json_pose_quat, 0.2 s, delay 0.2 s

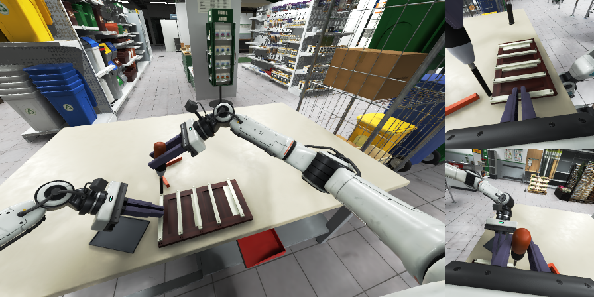R 545 86 203, 0 89 -46, 100 0 0, 36. L 469 109 38, 1 -75 -66, -100 -1 0, 8. Base. Head -16 38. Camera 153 -24 517, 76 -22 -61, -27 -96 0
{"right": {"position": [0.545, 0.086, 0.203], "rotation": [0.367, -0.604, -0.605, -0.366], "gripper": 0.036}, "left": {"position": [0.469, 0.109, 0.038], "rotation": [0.289, 0.646, -0.643, 0.293], "gripper": 0.008}, "base": [0.000, 0.000, 0.000], "head": [-0.278, 0.662]}

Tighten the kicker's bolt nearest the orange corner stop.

{"right": {"position": [0.545, 0.087, 0.200], "rotation": [0.366, -0.605, -0.605, -0.366], "gripper": 0.000}, "left": {"position": [0.468, 0.109, 0.035], "rotation": [0.288, 0.647, -0.644, 0.290], "gripper": 0.009}, "head": [-0.276, 0.662]}
